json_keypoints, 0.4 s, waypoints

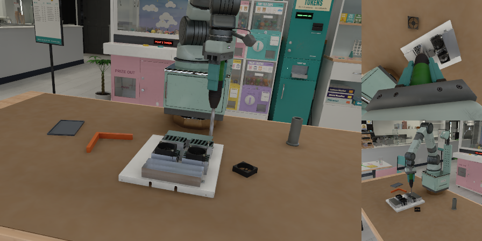R 377 98 255, 0 0 -100, 95 -32 0, 37. Camera 1210 152 428, -93 -17 -33, -20 98 7
{"arm": {"points": [377.3, 97.4, 374.5, 350.4, 107.0, 254.6, 404.2, 88.7, 254.5]}}

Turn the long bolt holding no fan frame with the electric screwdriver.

{"arm": {"points": [377.0, 93.5, 366.9, 367.6, 97.5, 246.9, 386.4, 90.6, 246.9]}}
